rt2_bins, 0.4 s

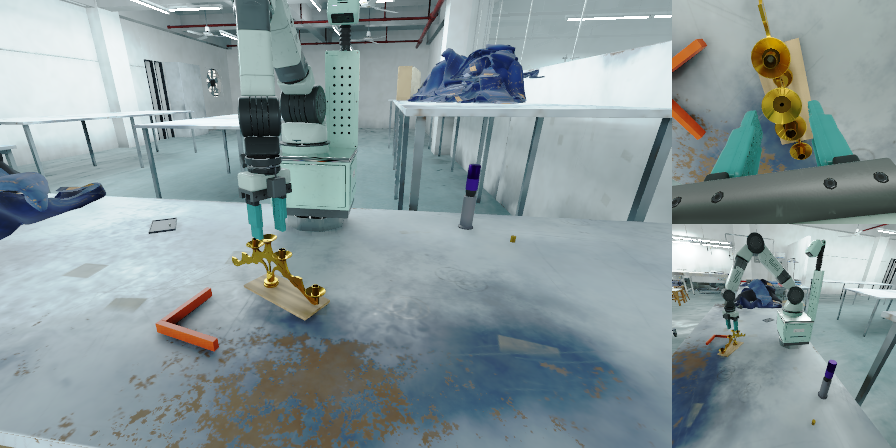R 432 -5 146, 0 0 -100, -83 55 0, 48. Camera 1032 231 401, -92 -14 -36, -15 99 0

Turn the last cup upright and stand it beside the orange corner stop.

0 109 163 145 134 124 133 134
